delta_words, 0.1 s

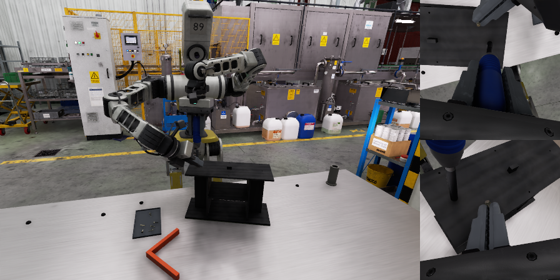R -36 337 698, 63 62 47, 77 -38 -52, 2. L -45 241 755, 0 100 -1, -96 0 29, 30. Base. Camera 570, 0 34 94, 100 -1 0

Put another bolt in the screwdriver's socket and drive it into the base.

R right 24 down 7 tipaway 13 cw 9 tipleft 4 close 2 L down 5 tipaway 0 close 30 B500500500
